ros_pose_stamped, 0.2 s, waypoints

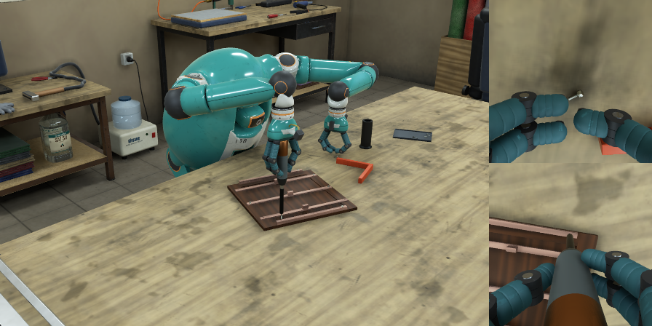R 592 -316 183, 5 -3 -100, -15 -99 2, 20, tips 0 -20 145, 12 17 146, -12 19 146. L 394 185 21, -1 1 -100, 98 17 -1, 4, tips 0 11 129, 12 -10 130, -12 -10 131. Base. Camera 1508 -1330 813, -66 63 -41, 69 72 -1
right_pose: {position: {x: 0.5921, y: -0.3157, z: 0.1834}, orientation: {x: 0.997, y: -0.075, z: 0.026, w: 0.011}}
right_gripper: {position: 0.0202}
right_thumb: {thumb_x: 0.0000, thumb_y: -0.0196, thumb_z: 0.1451}
right_index: {index_x: 0.0115, index_y: 0.0168, index_z: 0.1463}
right_middle: {middle_x: -0.0115, middle_y: 0.0186, middle_z: 0.1462}
left_pose: {position: {x: 0.3940, y: 0.1847, z: 0.0209}, orientation: {x: -0.643, y: -0.766, z: 0.001, w: 0.006}}
left_gripper: {position: 0.0039}
left_thumb: {thumb_x: 0.0000, thumb_y: 0.0112, thumb_z: 0.1294}
left_index: {index_x: 0.0115, index_y: -0.0098, index_z: 0.1304}
left_middle: {middle_x: -0.0115, middle_y: -0.0098, middle_z: 0.1306}
base: {forward: 0.0000, left: 0.0000, turn_left: 0.000}

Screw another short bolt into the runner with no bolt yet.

right_pose: {position: {x: 0.5919, y: -0.3156, z: 0.1844}, orientation: {x: 0.997, y: -0.075, z: 0.026, w: 0.011}}
right_gripper: {position: 0.0048}
right_thumb: {thumb_x: 0.0000, thumb_y: -0.0033, thumb_z: 0.1389}
right_index: {index_x: 0.0115, index_y: 0.0041, index_z: 0.1422}
right_middle: {middle_x: -0.0115, middle_y: 0.0037, middle_z: 0.1403}
left_pose: {position: {x: 0.3944, y: 0.1829, z: 0.0076}, orientation: {x: -0.636, y: -0.771, z: -0.002, w: 0.002}}
left_gripper: {position: 0.0037}
left_thumb: {thumb_x: 0.0000, thumb_y: 0.0104, thumb_z: 0.1294}
left_index: {index_x: 0.0115, index_y: -0.0099, index_z: 0.1303}
left_middle: {middle_x: -0.0115, middle_y: -0.0091, middle_z: 0.1305}
base: {forward: -0.0001, left: 0.0002, turn_left: 0.000}
